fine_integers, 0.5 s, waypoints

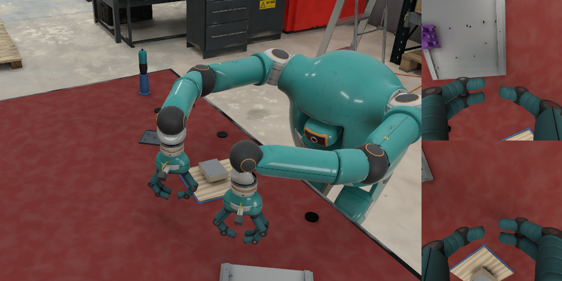R 666 -113 123, 0 1 -100, 52 -86 -1, 19, tips 0 -18 129, 12 17 131, -12 17 131. L 658 117 122, 0 0 -100, 52 -85 0, 18, tips 0 19 129, 12 -17 131, -12 -17 130. Base. Camera 1330 655 913, -62 -59 -52, -70 71 2
66649,-11290,12293,-30185,-8404,-3,1876,0,-1849,12947,1152,1736,13073,-1151,1737,13072,65786,11680,12245,30238,8490,-11,1836,0,1854,12932,1152,-1699,13054,-1152,-1686,12999,0,0,0

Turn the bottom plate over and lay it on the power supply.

66631,-11273,12311,-30244,-8214,10,1904,0,-1827,12979,1151,1711,13118,-1152,1712,13118,65699,11716,12221,30246,8492,-12,1852,0,1876,12945,1152,-1728,13069,-1151,-1714,13014,1746,7364,686
